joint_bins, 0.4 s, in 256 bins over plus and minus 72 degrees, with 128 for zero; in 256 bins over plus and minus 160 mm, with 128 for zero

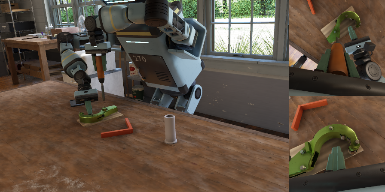R joints 124 26 -124 104 -150 16 65, 535 13 789, 35 67 -65, 89 -47 0, 0. L joints 148 18 -103 100 -65 82 106, 459 36 994, 0 1 -100, 49 -87 -1, 32. Torso joints 358. Base. Camera 1262 1144 1264, -67 -68 -30, -70 71 -7

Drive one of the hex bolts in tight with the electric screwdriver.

126 129 129 127 129 128 125 0 127 128 127 129 127 127 129 0 129 128 128 128
